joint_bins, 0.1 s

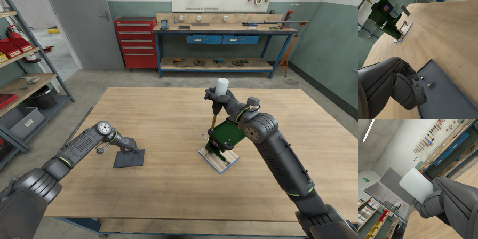R joints 23 33 -19 120 38 -34 98, 562 -98 390, 34 94 2, 94 -34 2, 0, tips 15 42 99, 17 45 104, 4 36 100, -11 40 102, -24 63 92. L joints 45 38 -51 58 95 -72 -86, 539 250 31, 0 0 -100, -5 100 0, 6, tips 14 -26 90, 15 -53 91, 5 -37 62, -9 -34 55, -18 -33 50. Torso joints 754. Base. Camera 137 1 669, 72 0 -69, 0 -100 0

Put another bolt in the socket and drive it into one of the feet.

128 128 128 128 128 128 128 0 128 128 128 128 128 128 128 128 128 128 128 128 128 128 128 126 129 128 130 128 130 130 19 128 127 128 128 129 128 128 128 128 128 128 128 128 128 128 128 128 128 128
